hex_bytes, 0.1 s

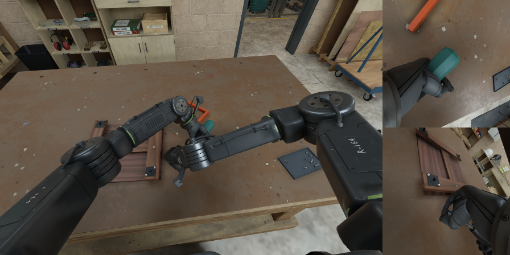R -56 558 295, 5 100 3, -76 1 65, 0, tips 16 33 91, 16 45 91, 5 38 53, -8 36 47, -18 35 43. L 87 529 386, 78 31 -54, 5 -90 -44, 0, tips 14 -39 97, 18 -19 92, 6 -34 63, -8 -32 62, -19 -31 60. Base. Camera 600, 0 76 65, 100 0 0

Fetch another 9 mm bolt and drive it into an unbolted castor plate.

7F57F379B7FD80A80DFFF8017E78007FC8197FF800800800800800800800800800800800800800800800FFF800800800800800800800800800800800800800800800800800800
